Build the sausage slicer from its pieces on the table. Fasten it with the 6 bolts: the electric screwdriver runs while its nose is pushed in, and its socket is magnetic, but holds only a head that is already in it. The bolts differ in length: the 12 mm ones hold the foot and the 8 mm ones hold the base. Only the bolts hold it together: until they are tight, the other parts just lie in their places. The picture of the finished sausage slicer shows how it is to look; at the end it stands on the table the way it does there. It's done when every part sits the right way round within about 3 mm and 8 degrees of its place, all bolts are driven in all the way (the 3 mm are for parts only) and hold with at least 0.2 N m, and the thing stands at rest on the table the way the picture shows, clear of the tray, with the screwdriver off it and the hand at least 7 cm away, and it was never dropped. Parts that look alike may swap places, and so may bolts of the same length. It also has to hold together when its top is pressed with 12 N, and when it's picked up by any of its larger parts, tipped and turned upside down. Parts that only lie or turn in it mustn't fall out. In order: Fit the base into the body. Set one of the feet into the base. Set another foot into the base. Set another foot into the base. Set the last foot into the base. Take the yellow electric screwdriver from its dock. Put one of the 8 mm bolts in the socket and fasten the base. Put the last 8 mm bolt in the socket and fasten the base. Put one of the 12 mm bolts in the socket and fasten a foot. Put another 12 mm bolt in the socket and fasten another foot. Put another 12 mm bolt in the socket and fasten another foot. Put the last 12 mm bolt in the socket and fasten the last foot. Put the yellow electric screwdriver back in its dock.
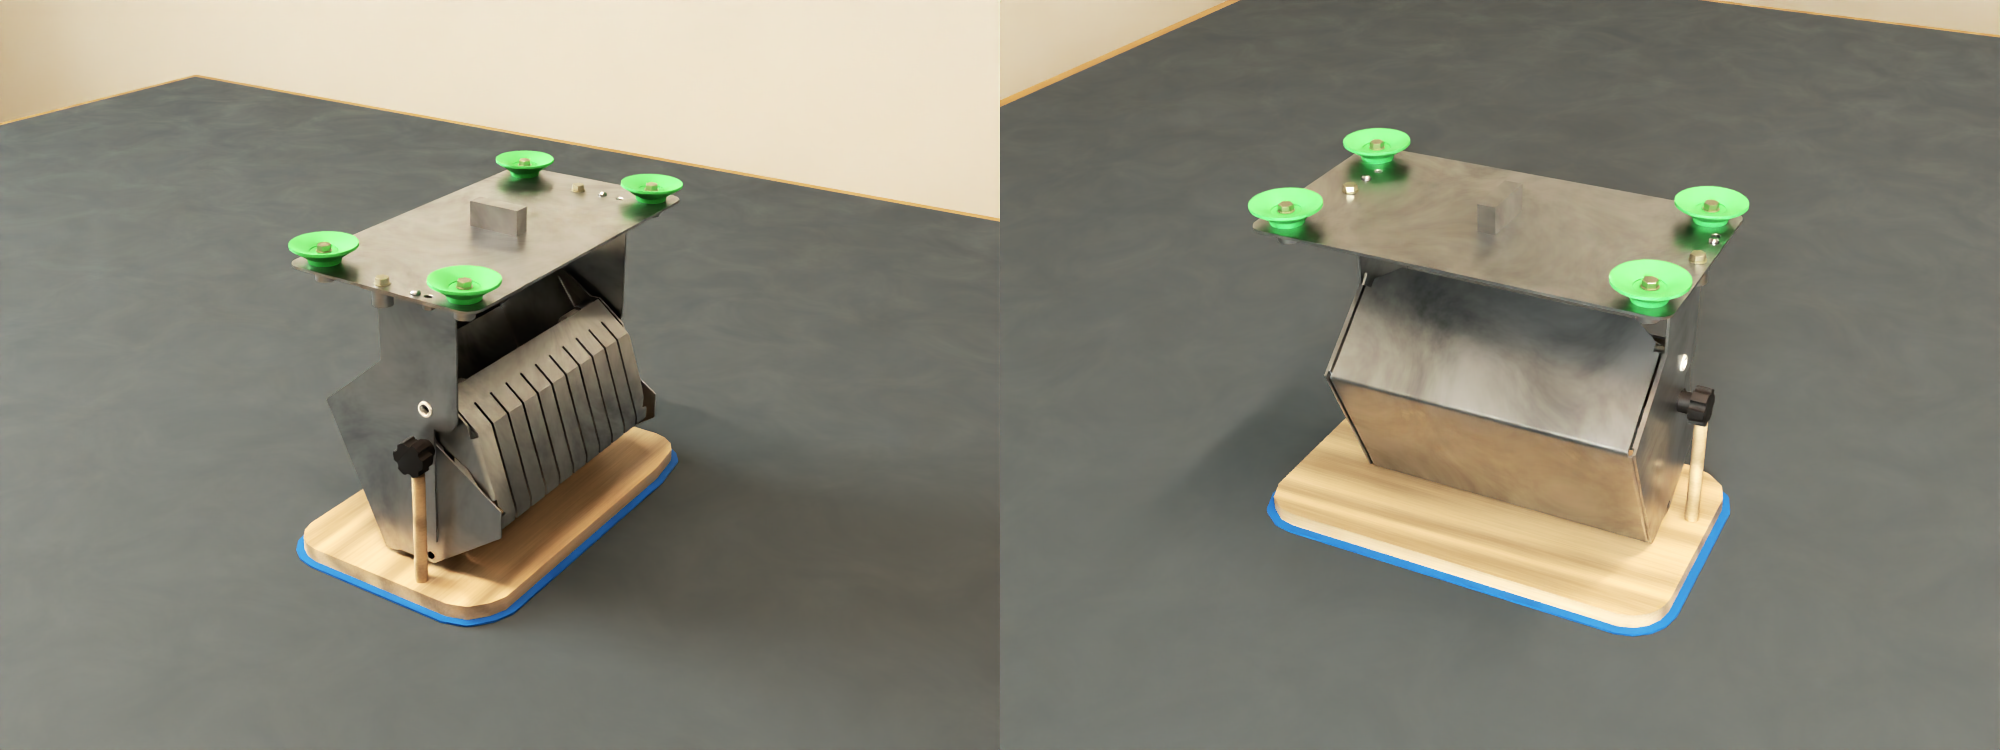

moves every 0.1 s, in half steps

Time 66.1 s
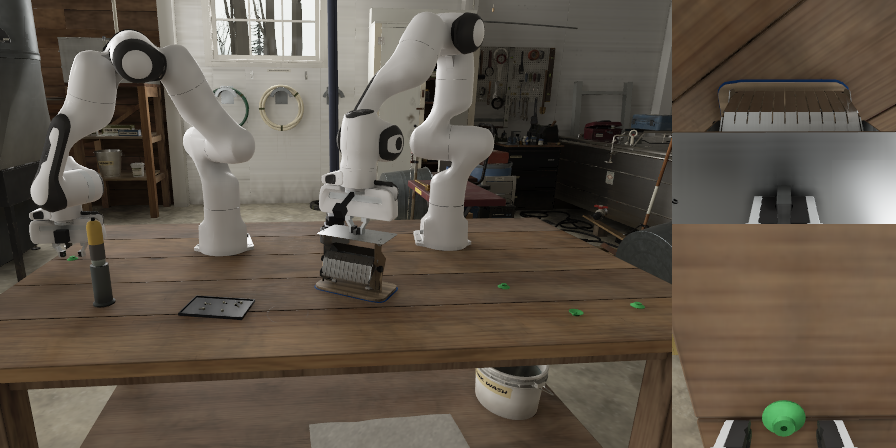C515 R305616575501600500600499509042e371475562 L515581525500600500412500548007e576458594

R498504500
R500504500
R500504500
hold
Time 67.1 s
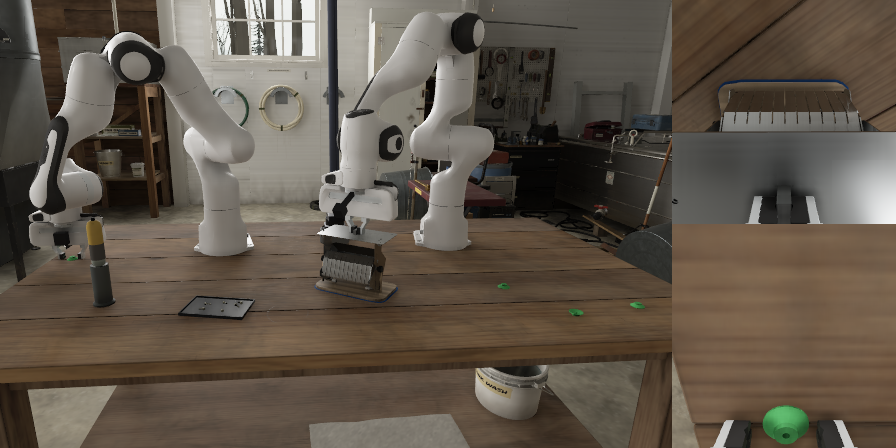C515 R305617575501600500600499509042e370476561 L515581525500600500412500548007e576458594

R500502500
R500502500
hold
R500502500
hold
R500504500
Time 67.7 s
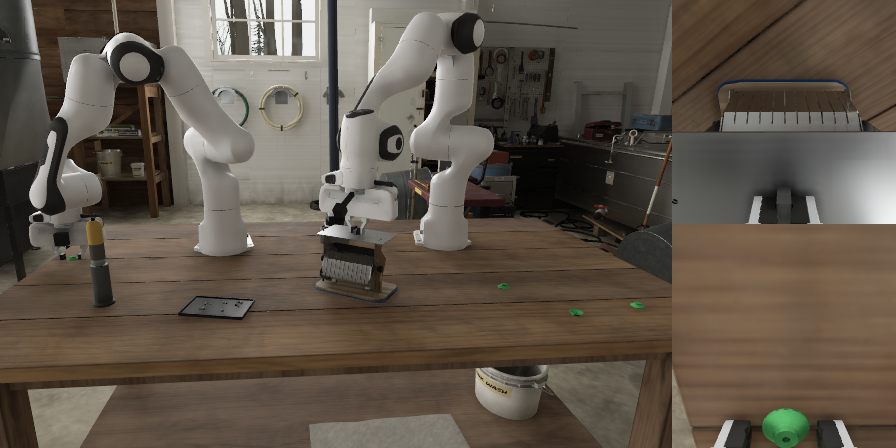C515 R305618575501600500600499509042e370477561 L515581525500600500412500548007e576458594

hold
R500504500
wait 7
R500502500
R500500500
hold
hold
hold
hold
hold
R500500500500500500497
hold
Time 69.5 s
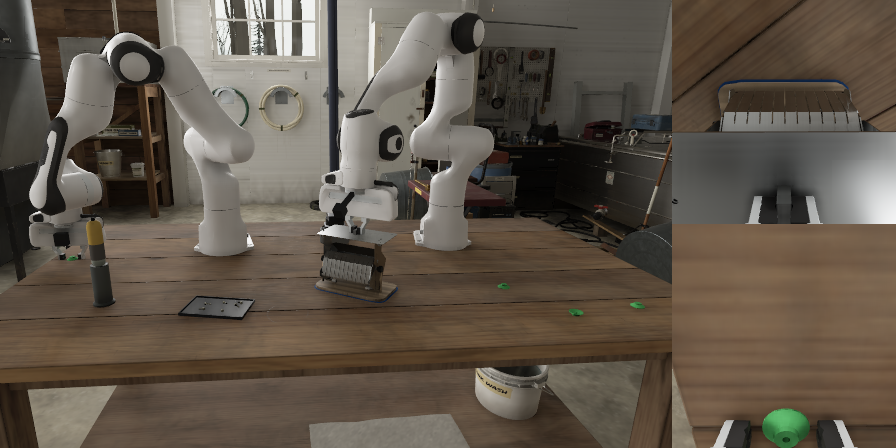C515 R305618575501600500600499509039e370477561 L515581525500600500412500548007e576458594

hold
R500500500500500500497
hold
R500500500500500500497
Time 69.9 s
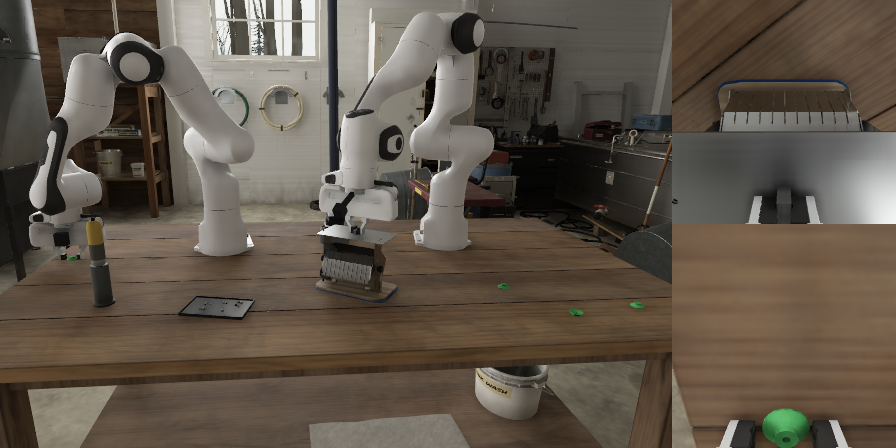C515 R305618575501600500600499509036e370477561 L515581525500600500412500548007e576458594

hold
R500500500500500500497
hold
R500500500500500500497
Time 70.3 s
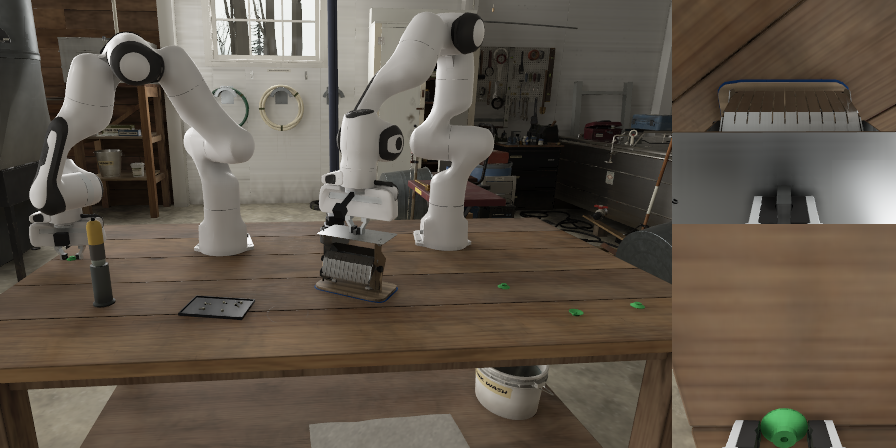C515 R305618575501600500600499509029e370477561 L515581525500600500412500548007e576458594

hold
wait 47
R500498500500500500493 L500502500500500500517
R502488500
R506474501 L500500500
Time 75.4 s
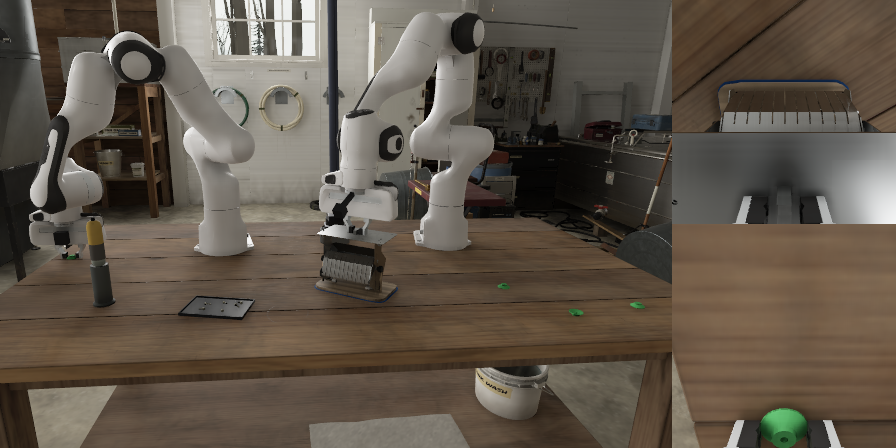C515 R305616575501600500600499509029e371476562 L515582525500600500412500548024e576458593

R523460496504504501500 L500488498
R544450489510510502500 L502474498500500502500
R570454483518516501500 L504456499504496511500
R588466480522520500500e596470483 L508446501511492520504
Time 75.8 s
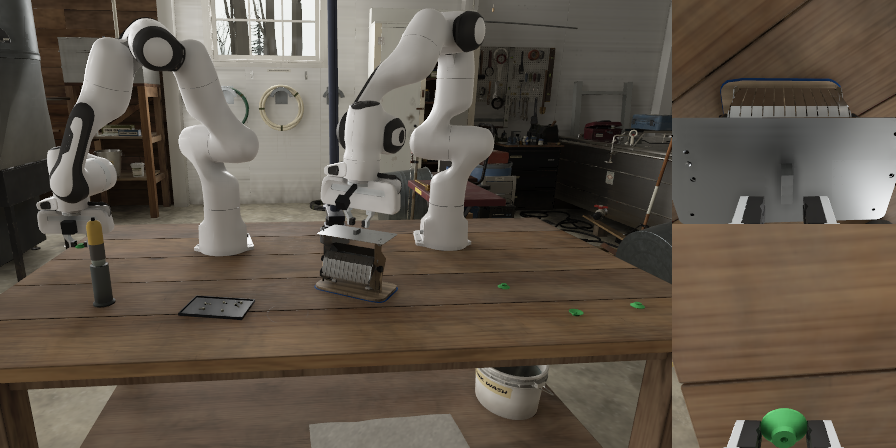C515 R314607573500600506600499502029e383468563 L515576525497600502412496547024e578456597

R597472479522520500500 L512448500518484537500
R597472479523520498500e594472507 L516460499524478551504
R593474477521520495500e586472522 L519468497524478554500
R587476476521518495500 L515470496520480554500
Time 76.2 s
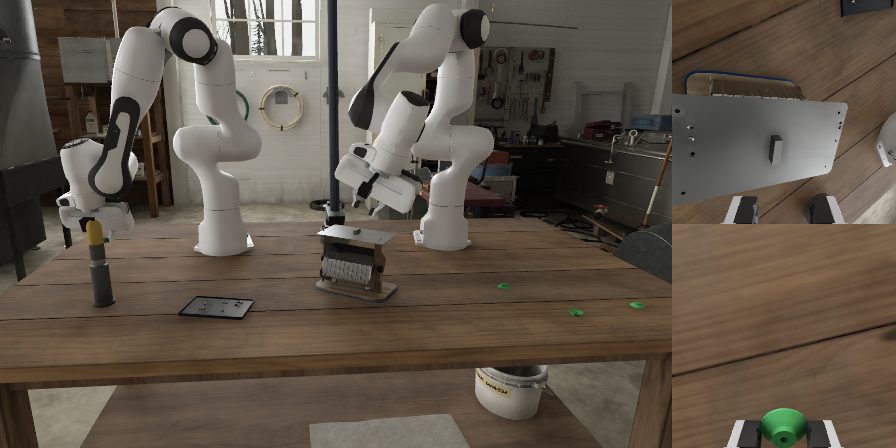C515 R336601568505597522599499484029e402462564 L518566525458590514415456530032e582454605

R585474475521516497500 L517468495516478553503
R589470476521518495500 L519468493517476557500
R598468473521520493500 L522462491516476563503
R602468470522522491500 L522460489513476567500
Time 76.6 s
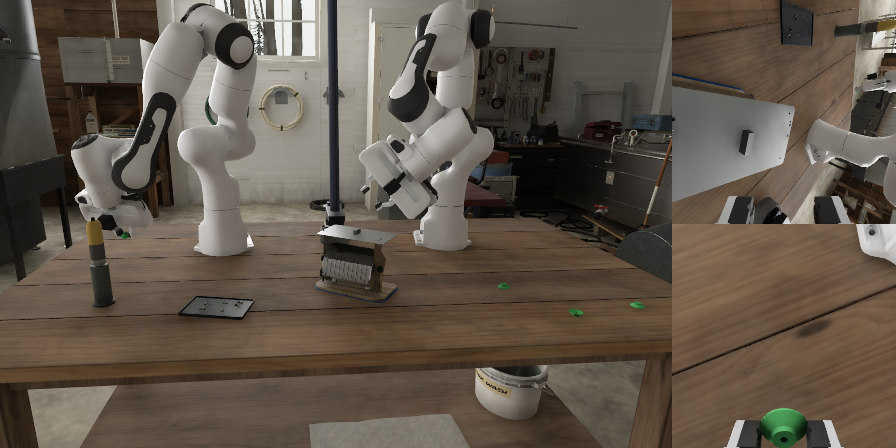C515 R356595562511593535595500470029e425462565 L522558523422561512440421510038e586453607

R602466468524522492500 L522456489509476568503
R602462468522522489500 L522458491505474570500
R602462468522522489500 L518460491503476567503
R604466472520522487500 L502466490501478559500
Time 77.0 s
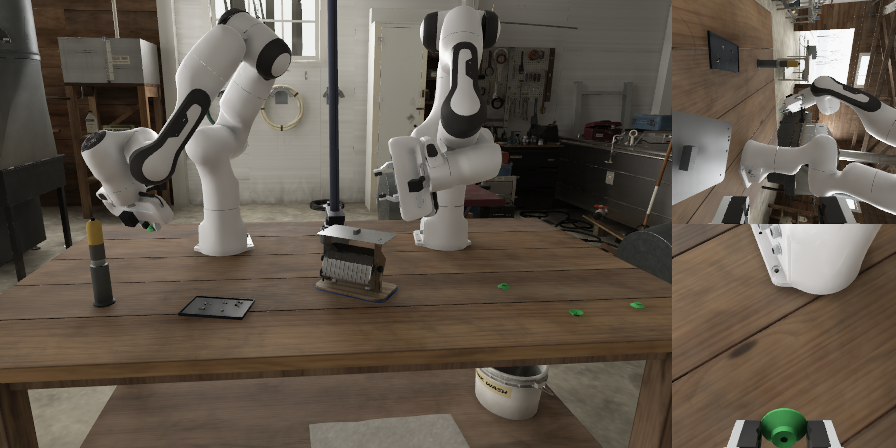C515 R374588557522586545590500457029e447466571 L525550521402521499479402501044e589454605

R603470474520522487500 L485476490499484546500
R602470472521522485500 L475488494500492526500
R600468470521524485500 L476496498
R599468467519524485500 L484500501
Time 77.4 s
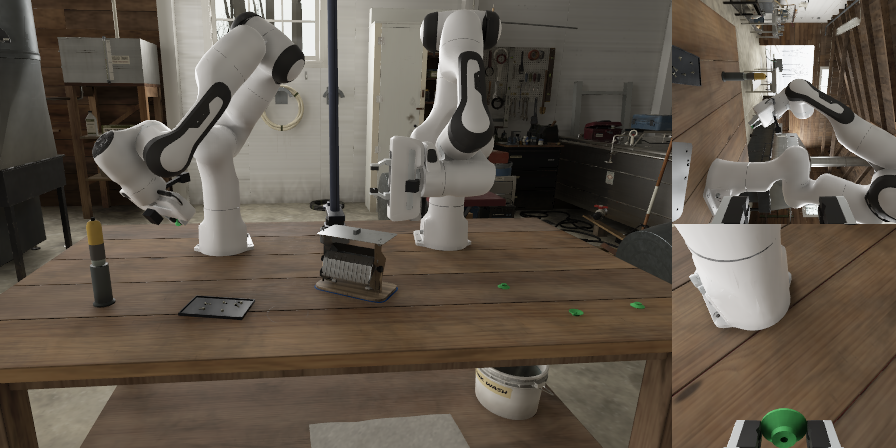C515 R396582551537577552582500443029e455468577 L521546519400500491500400501044e588454600

R600468468517522483500
R602470472517522483500
R602470472517524483500
R604470472517524481500 L500500500
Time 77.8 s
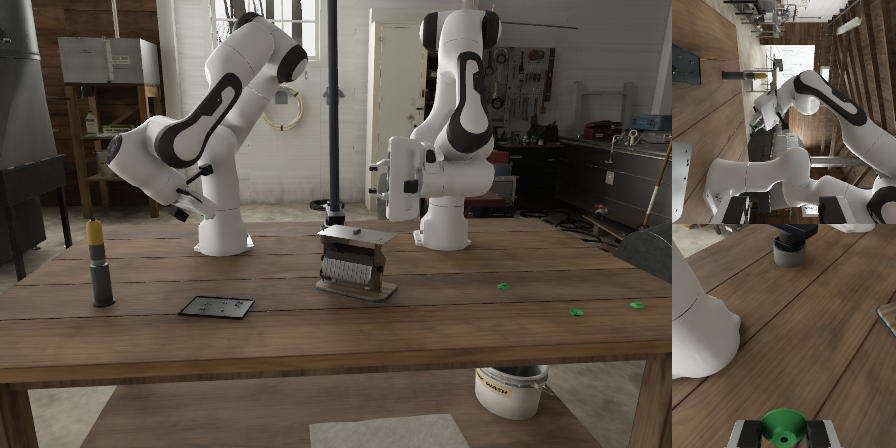C515 R420575544555564554570500428029e456468582 L521547519400500491500400500044e588455599

R606468471515522480500
R606468471513522480500
R604468470513524480500
R602468470513524480500
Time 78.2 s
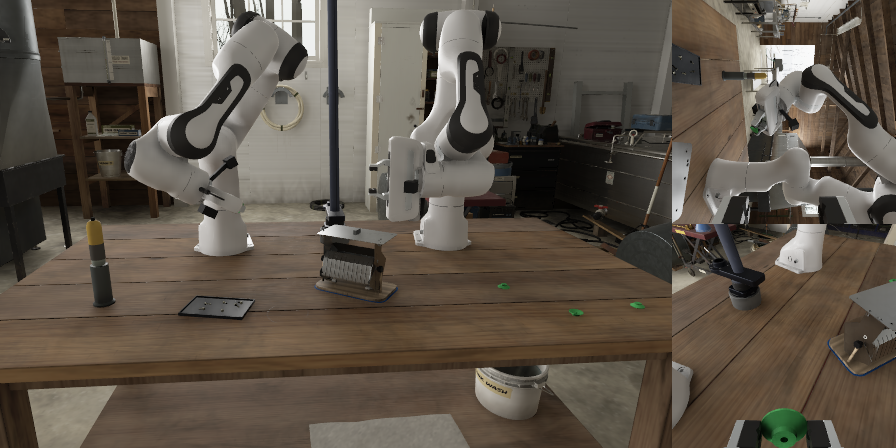C515 R442568538571550550557500418029e455466586 L521547519400500491500400500044e588455599

R602468470511524480500e489490520
R604466470509524479500
R604464470510524477500
R602460470510524477500
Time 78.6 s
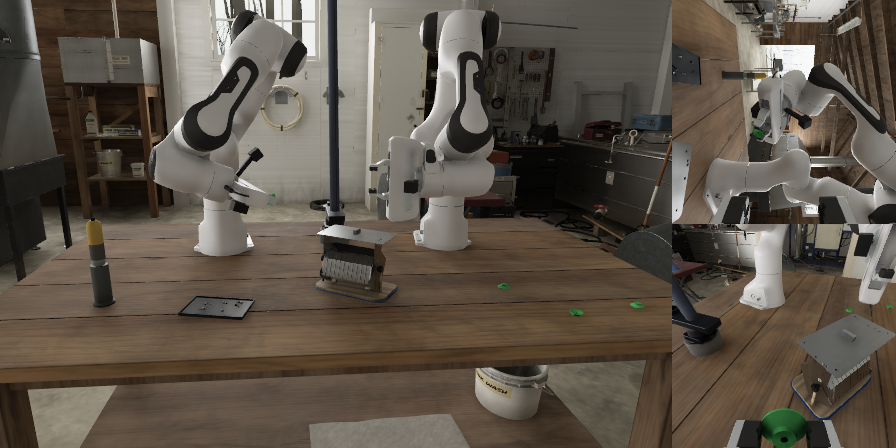C515 R464561531585534540543500410029e454465590 L521547519400500491500400500044e588455599

R598460469510524477500
R598462469507524479500
R598466469506524477500
R602466470506524477500
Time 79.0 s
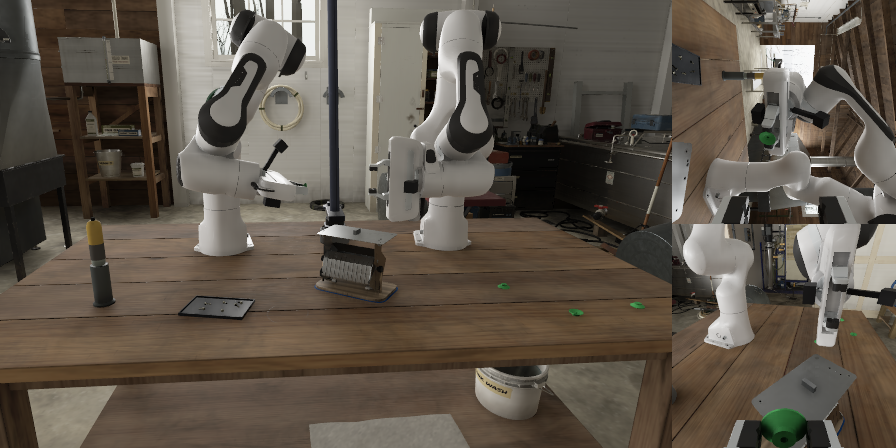C515 R485553525594518528528500404029e453464595 L521547519400500491500400500044e588455599

R604466470506526479500
R602466470504526478500
R598472473502524478500
R588480480503518484500
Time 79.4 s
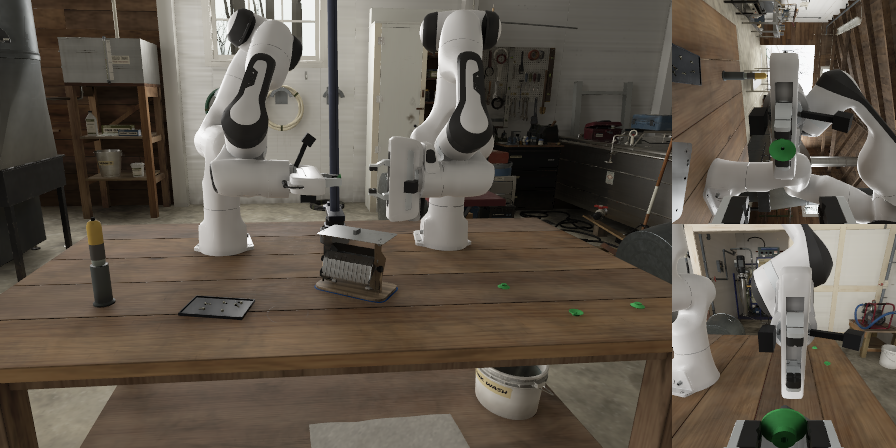C515 R506547519599503512512500401029e450462598 L521547519400500491500400500044e588455599

R577490490502512490500e505502507
R557498499
R536502502
R516500501
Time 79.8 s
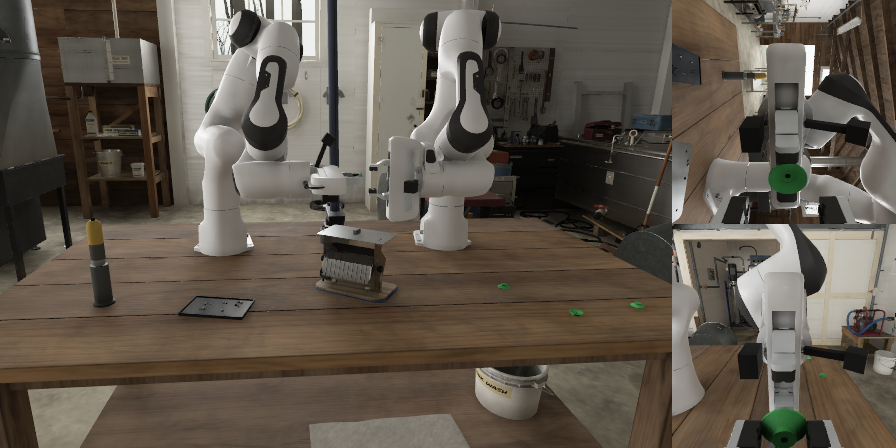C515 R516546519600499509509500400029e451462599 L521547519400500491500400500044e588455599

hold
R500500500
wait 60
L494500499
L486498498
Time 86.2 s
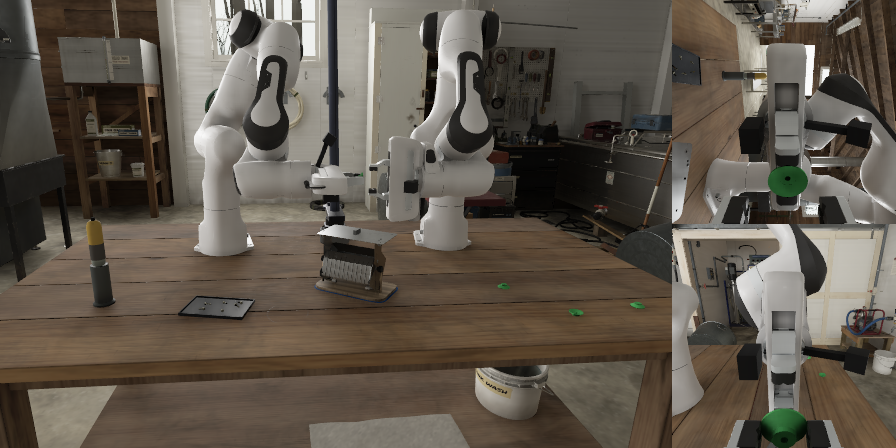C515 R517546519600500509509500400029e451463599 L521547519400500491500400500044e588455599

L482498497
L485496495
L486498498
L486498498
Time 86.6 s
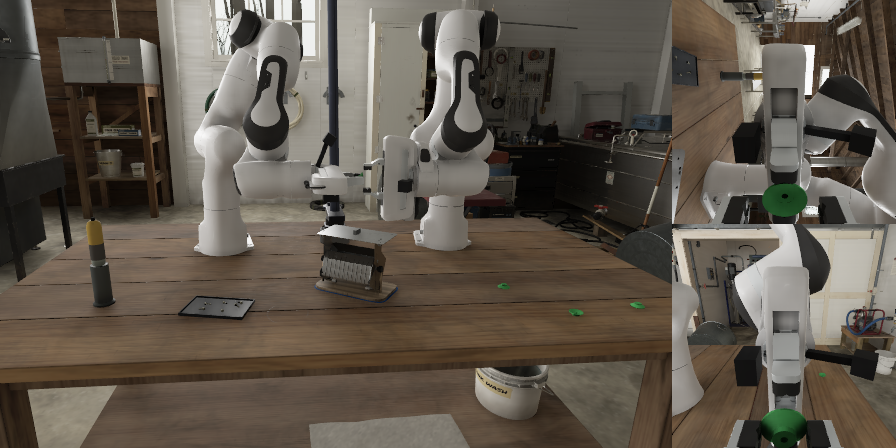C515 R517546519600500509509500400029e451463599 L517546519400500491500400500044e587455599

L490498500
hold
L500500500
L500500500500500500460
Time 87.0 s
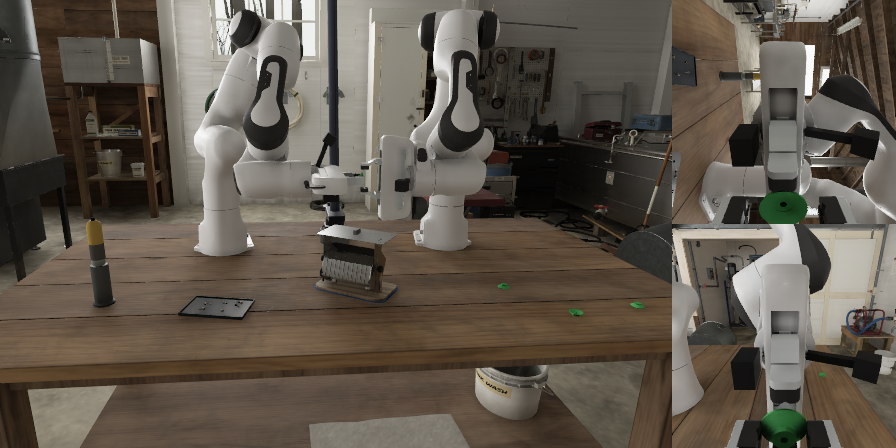C515 R517546519600500509509500400029e451463599 L516546519400500491500400500044e587455599

L500500500500500500460
L500500500500500500460
L500500500500500500490
L500500500500500500490
L500500500500500500490
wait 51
R500500500500500500514
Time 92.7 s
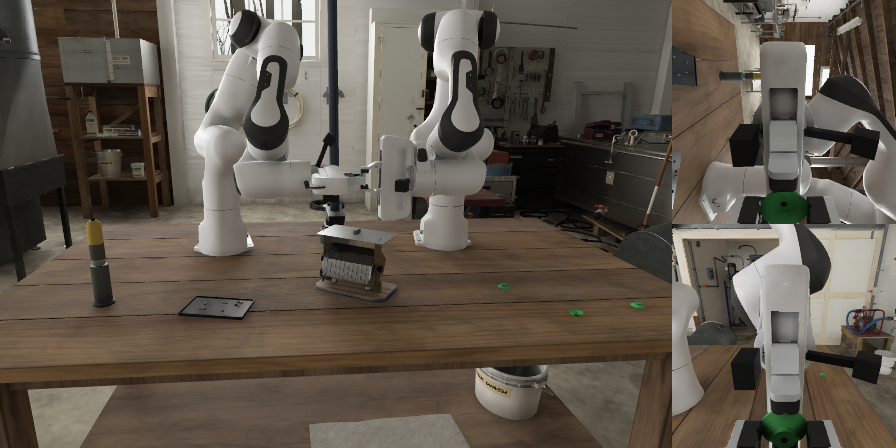C515 R517546519600500509509500400029e451463599 L516546519400500491500400500028e587455599

R500500500500500500511
hold
hold
R494500499
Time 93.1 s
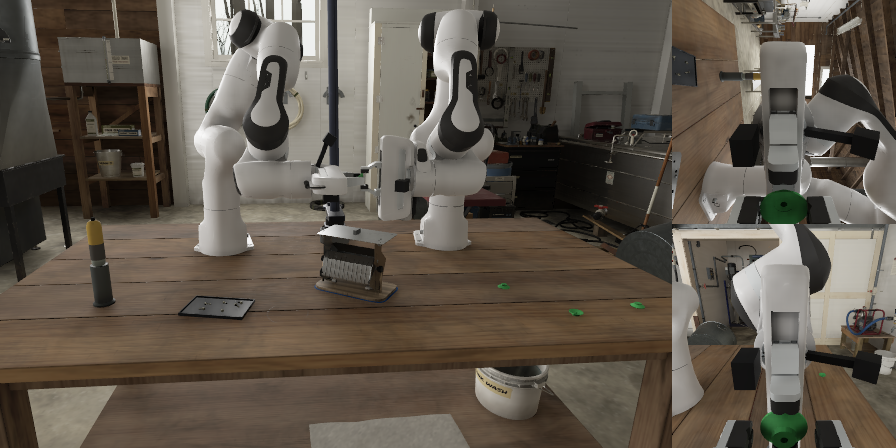C515 R517546519600500509509500400040e451463599 L516546519400500491500400500028e587455599

R480500499
R462500496499498504500
R444500493498492512500e501502504
R431502487496482524504 L506500501500500498500
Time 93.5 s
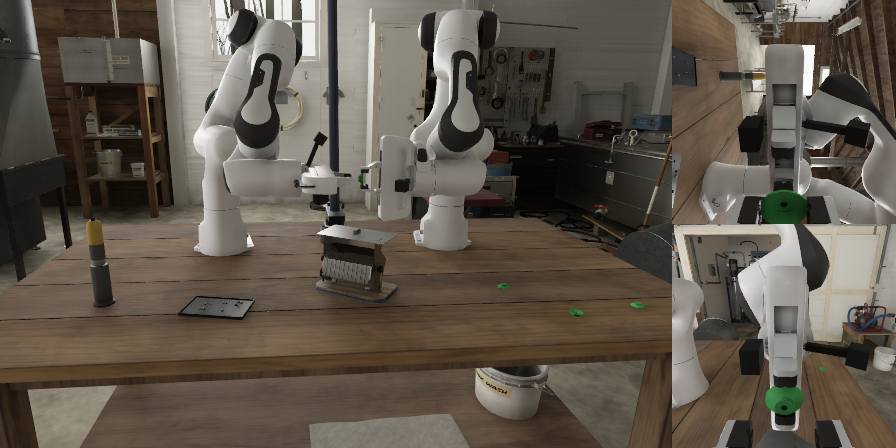C515 R509546518599504511511500401040e451462599 L516546519400500491500400500028e587455599

R422508481491472541500 L518502501501500496500
R416510478485464552500 L526510502501500482500
R412510480480458560500e545530495 L526522504504500460500
R410508479476458559500 L523530506506500440500
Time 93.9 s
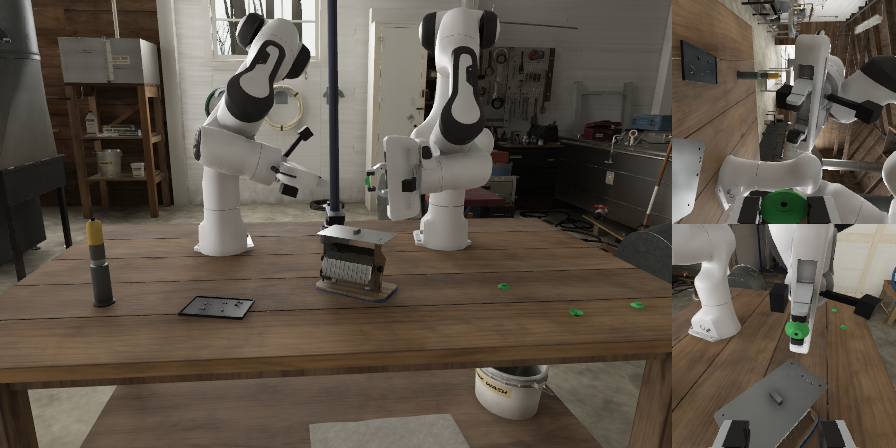C515 R492548514587539531534498406044e458466599 L520548519401514492486401498028e588454604

R410508477472458558500 L525534508505500430500
R413508476469458556500 L527536510506500426500
R413508474465458553500 L527536510506498424500
R411510471461458550504 L527536510506498424500
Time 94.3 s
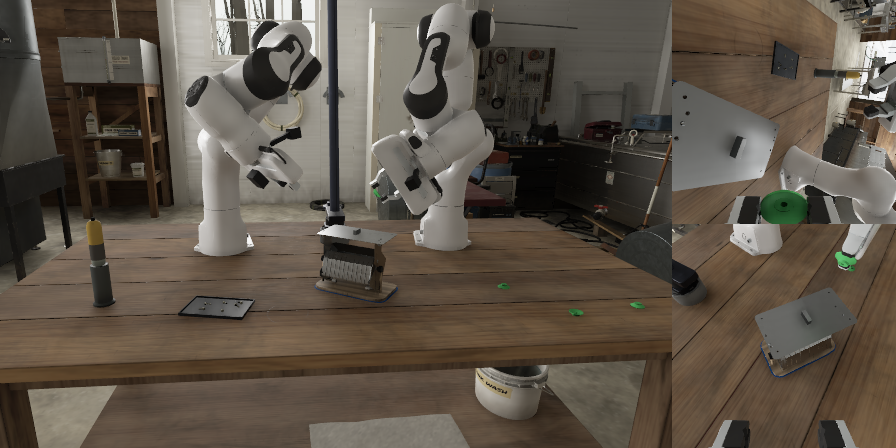C515 R473550509553576539561498421044e466473599 L526556521422562494438422494028e588453615

R412510469456458548500 L527536508506500424500
R413510472452458545500 L527534506504500426500
R413508474451460541500e546556554 L527532506504500428500
R419510477454464533500 L525534506505500432500
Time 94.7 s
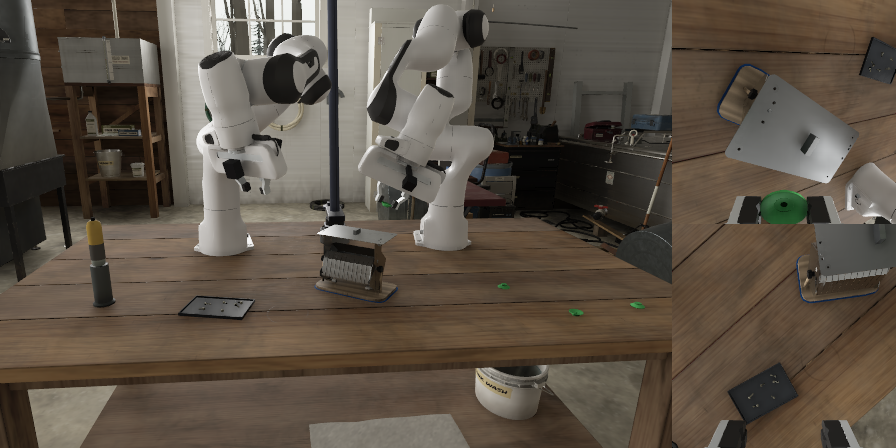C515 R454552503516597520583498444048e475482608 L533563523466594498407466491028e584453617

R434518479461470526500 L523538506504500438500
R456528485470480520500 L517538505503502454500
R479530491484490512503 L508534503502502476500
R494524497 L502526500501500492500
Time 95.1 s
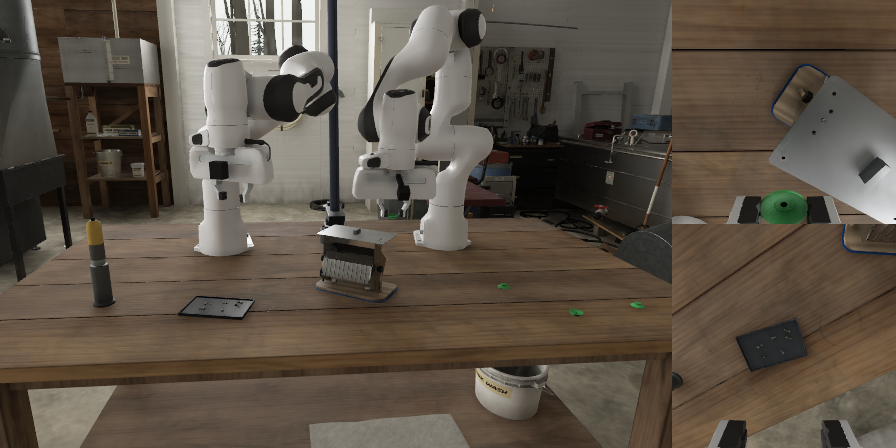C515 R444557500501600501591499458048e479489614 L536571524499600500400499491028e581454611

R500512498498500502500 L500512500
R502504500498500502495
R502502500500500500500
R500500500
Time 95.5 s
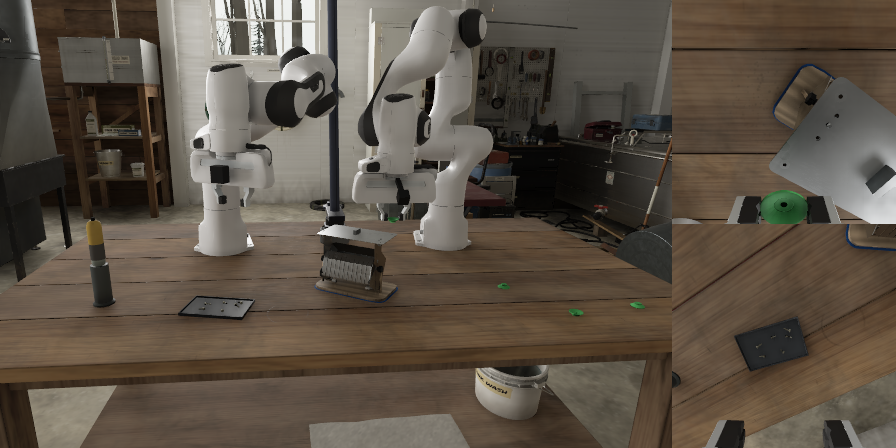C515 R444558500501600500591499458046e479489614 L536572524500600500400500491028e581454609

hold
hold
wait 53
L500506500
L498516500
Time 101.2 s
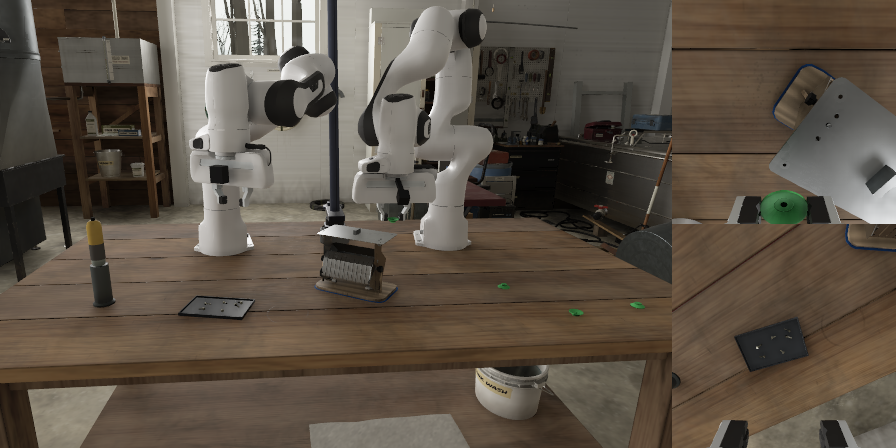C515 R444558500501600500591499458046e479489614 L536573524500600500400500491028e581454609

L500524500
L500528500
L500526500
L500520500
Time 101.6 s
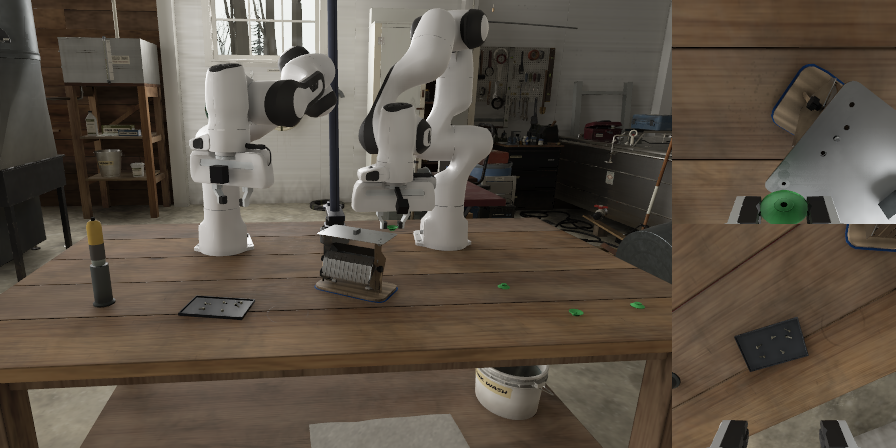C515 R444558500501600500591499458046e479489614 L536577524500600501400500491028e581454604

L500512500
L500508500
L500506500
hold
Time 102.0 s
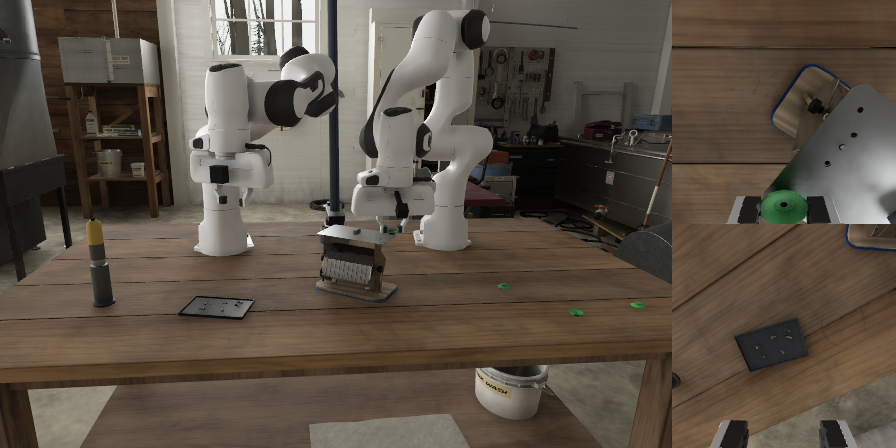C515 R444558500501600500591499458046e479489614 L536580524500600501400500491028e581455602

L500500500500500500514
L500498500500500500512
hold
L500500500
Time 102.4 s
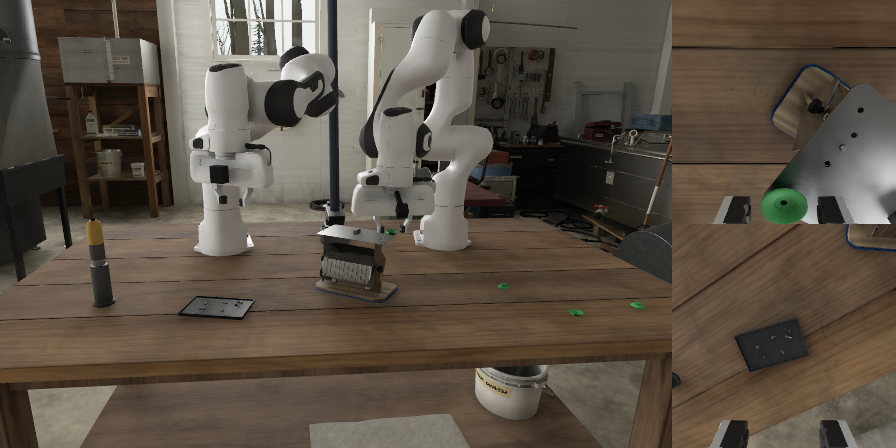C515 R444558500501600500591499458046e479489614 L536580524500600501400500491042e581455602

hold
hold
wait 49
R499502492500498500500 L500492502
R497502479500496500500 L500478502500500500504
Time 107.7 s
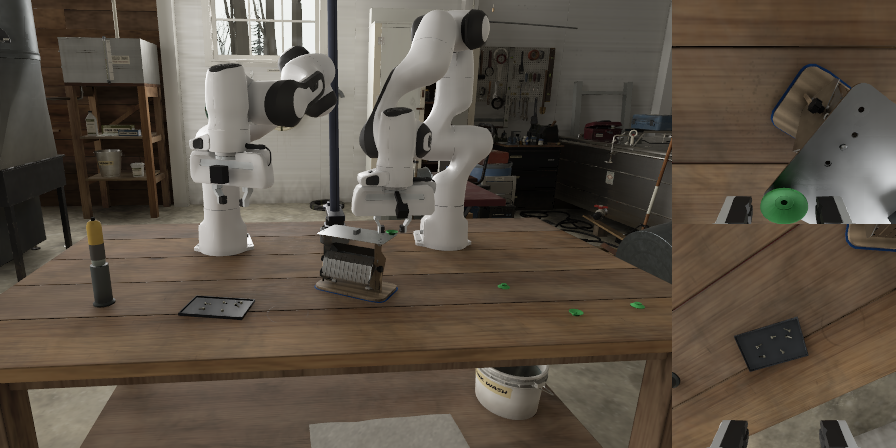C515 R444558499501600500591499459046e479489613 L536580524500600501400500491040e581455602

R494502461500492500500 L520474503
R493502442500486500500 L554484503
R492502424500482500500e496488422 L583502501
R494502410498480500500 L597520500
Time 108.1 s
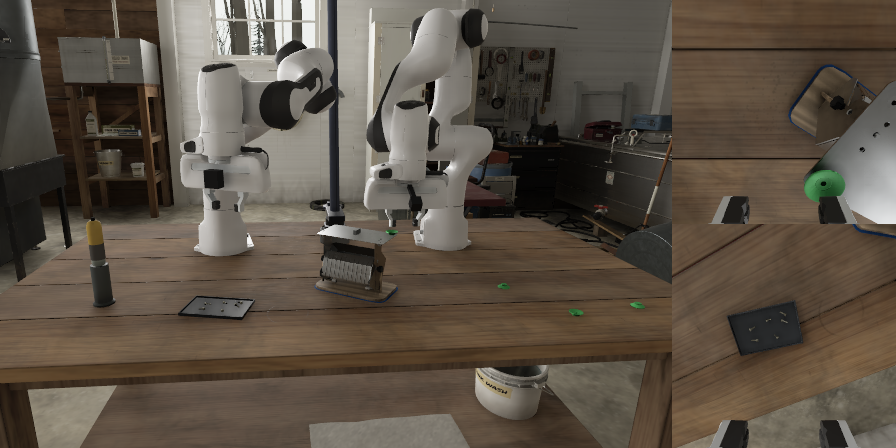C515 R442559488500600501595500467046e478486600 L546577524499600500400499491044e582453609

R496502402498478500500 L603530501
R496500398498476500500 L605534503
R493498404498478500500e482504412 L605534503
R493498416498482500500 L605534501
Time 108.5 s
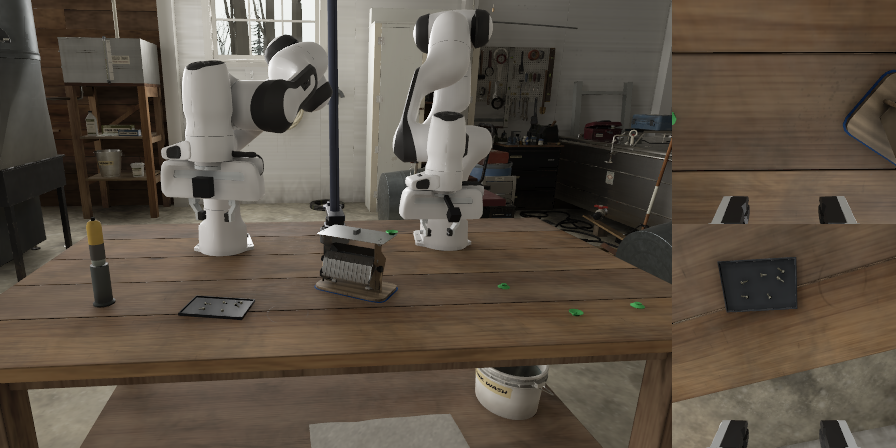C515 R441559467500600501599500484046e475485580 L568583524499600501400499491044e585453608

R494498436498486500500 L607534501
R497498455498490500500 L609536504498500498500
R500500476 L609538505
R502500490 L607538505500498498504
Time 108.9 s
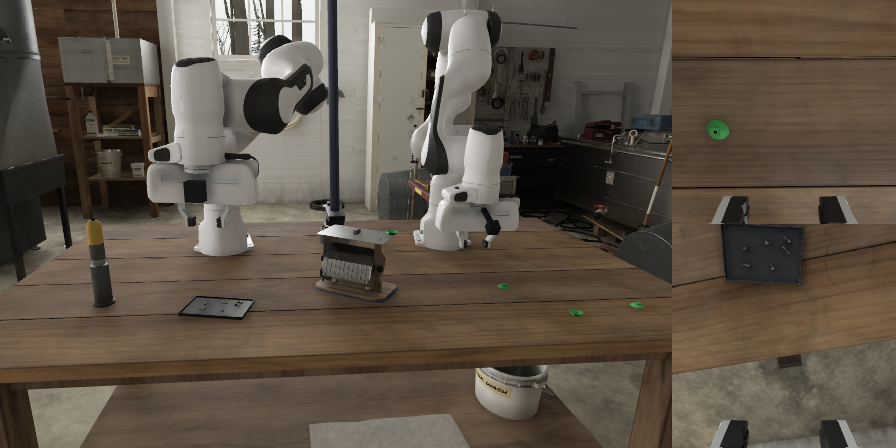C515 R440559457500600500600500492046e472486571 L591591525499600500400499492044e590454601

R500500498 L597542504500498498500
L583550503
L556550503
L530542503
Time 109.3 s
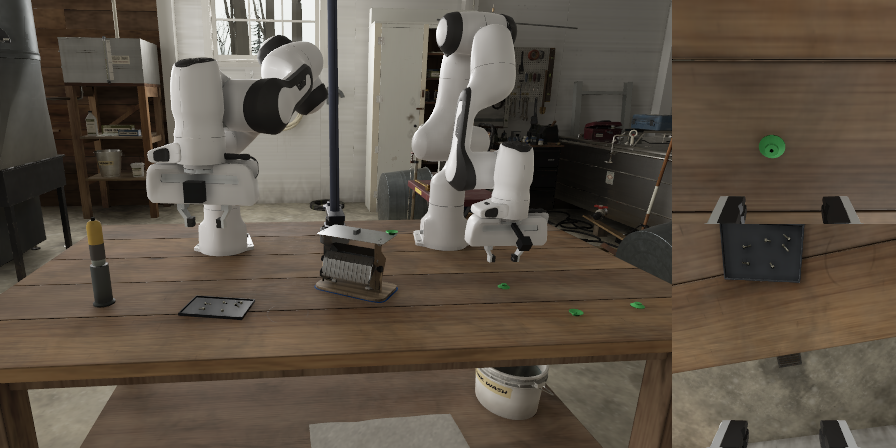C515 R440559457500600500600500491046e472486571 L608600526499600501400499491048e598458589

L510528500
hold
L498502500498500500503
hold
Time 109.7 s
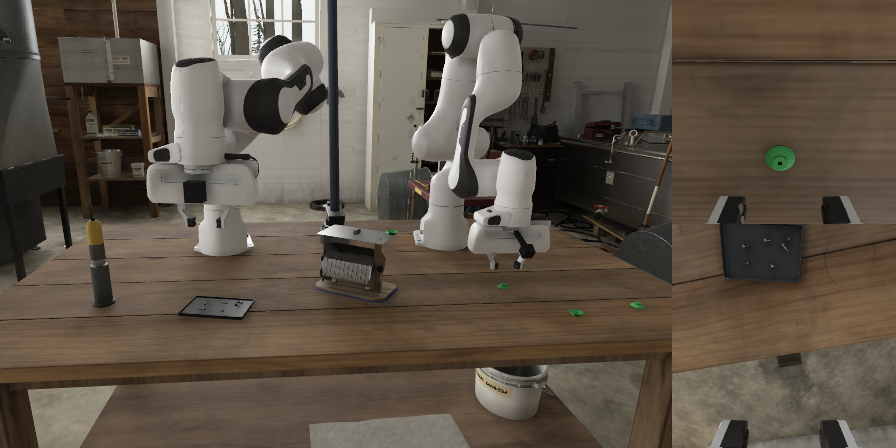C515 R441559457500600500600500491046e472486571 L610604526500600500400500491048e600459585

L500500500
L500500498500500500495
hold
hold
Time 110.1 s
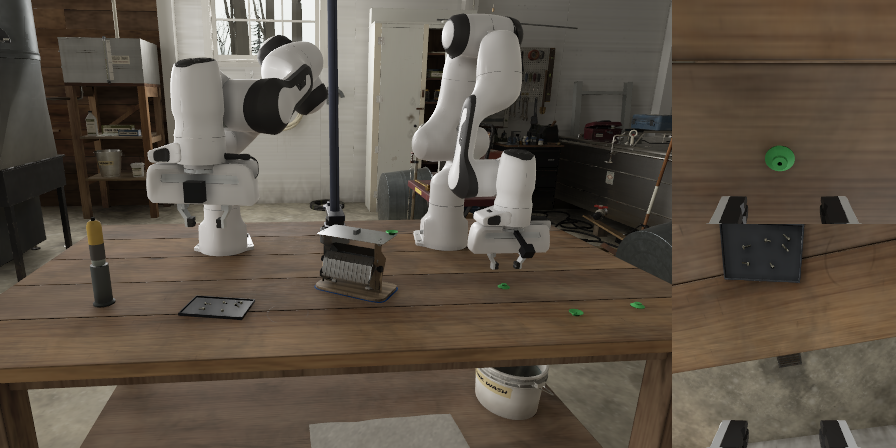C515 R440559457500600500600500491046e472486571 L610604526499600500400499491046e600459585

hold
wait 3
Re486484500
Re462456500
Re439438498
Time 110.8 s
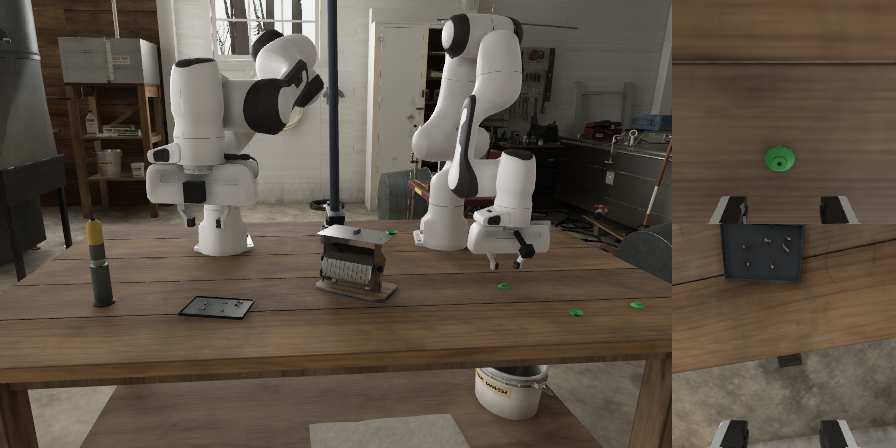C515 R440559457500600500600500491046e468482571 L610604526499600500400499491046e600459585

Re432438497
R500500500e430444497
Re428452494
Re428458492
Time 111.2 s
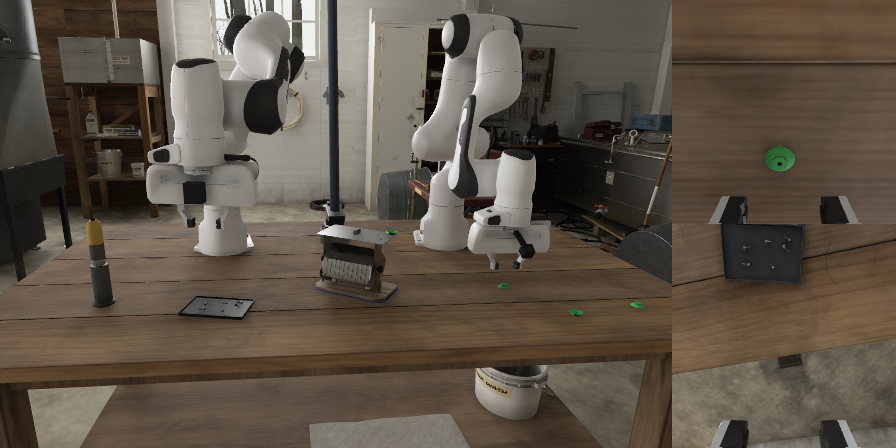C515 R440559457500600500600500491046e454470570 L610604526500600500400499491046e600459585

Re430464493
Re434470493
Re438476492
Re444482493
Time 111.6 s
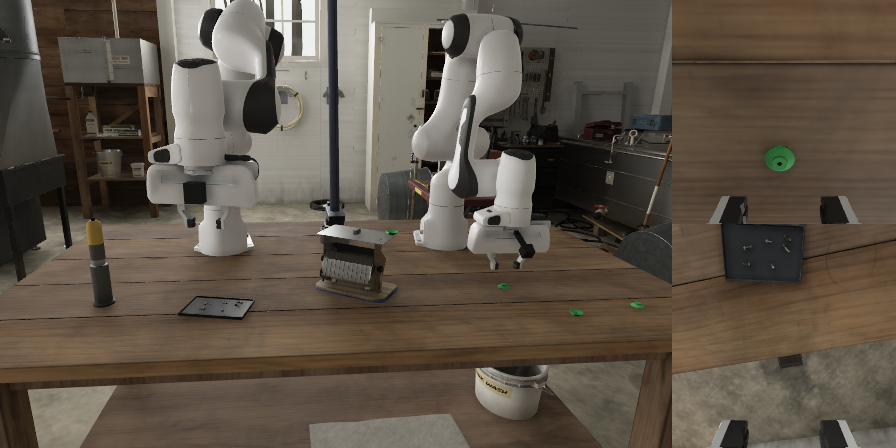C515 R440559457499600500600501491046e440464568 L610604526500600500400500491046e600459585

hold
Re484496499
R502500500
hold
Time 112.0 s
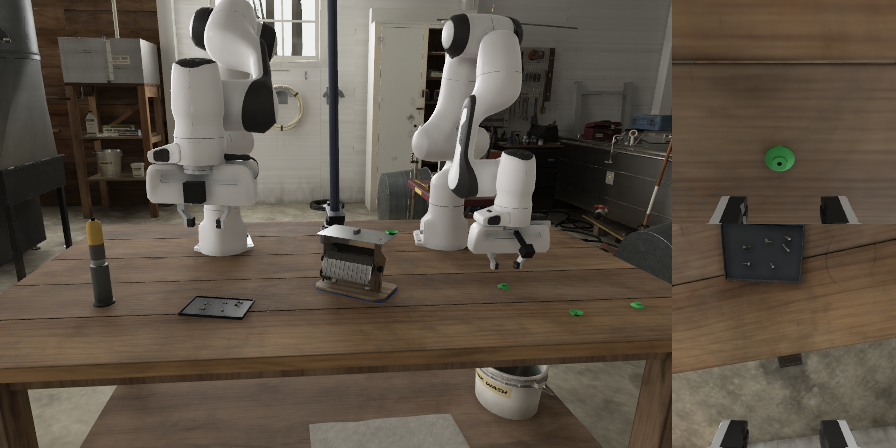C515 R440559457500600500600500491046e435463568 L610604526500600500400499491046e600459585

hold
hold
R500500500
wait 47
L500500500500500500503
L500506502
L501516506500500500495e512508486
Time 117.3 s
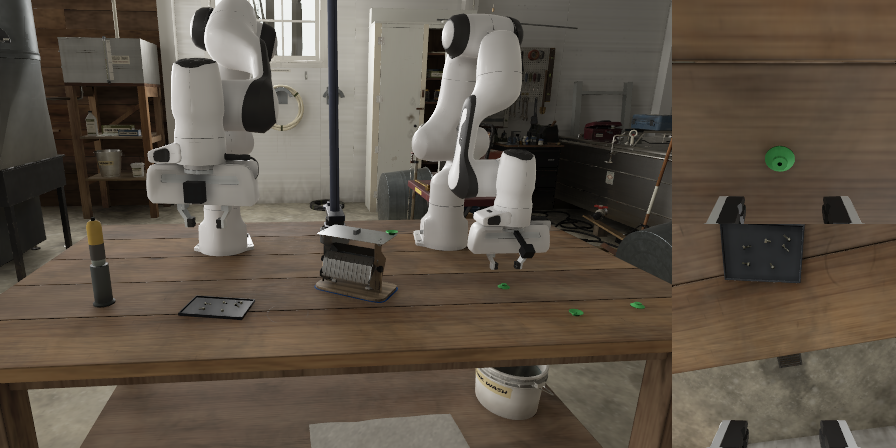C515 R440559457500600500600500491046e435463568 L610605526500600500400499491049e600460585

L503532509
L504546511
L503544507
L504534503
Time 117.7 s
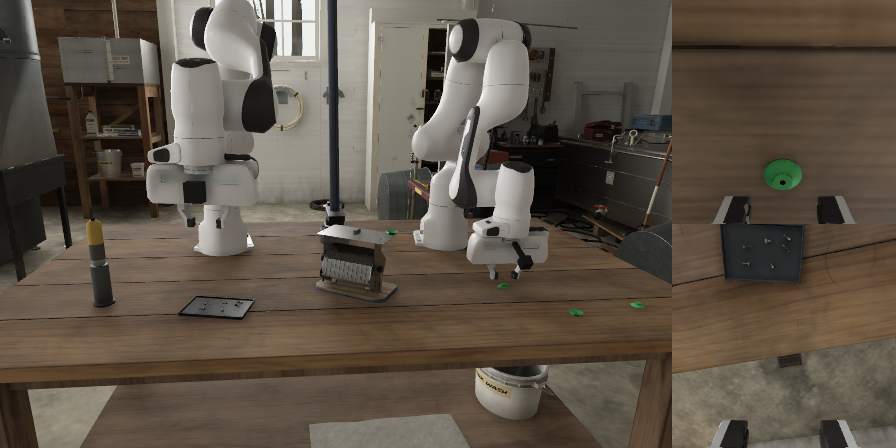C515 R440559457500600500600500491046e435463568 L611613528499600500400499491042e603464577

L500520498
L500512500
L500506500
L500506500
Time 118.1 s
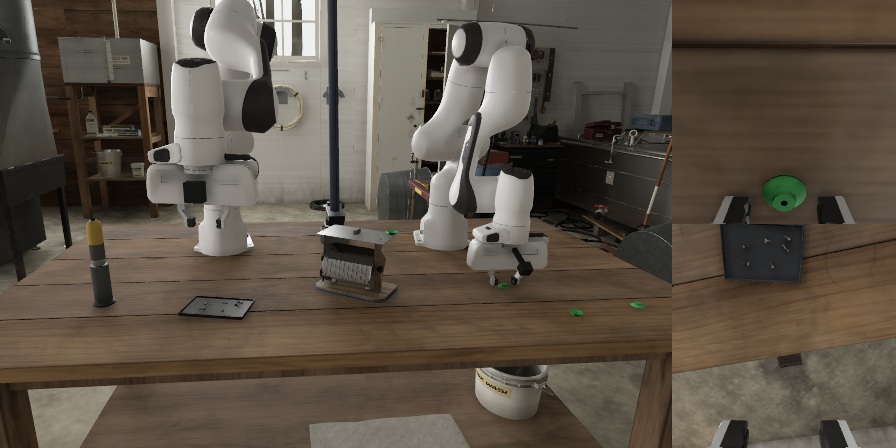C515 R440559457500600500600500491046e435463568 L611616528499600500400499491042e604466573

L500504500
L500504500
hold
L500502500
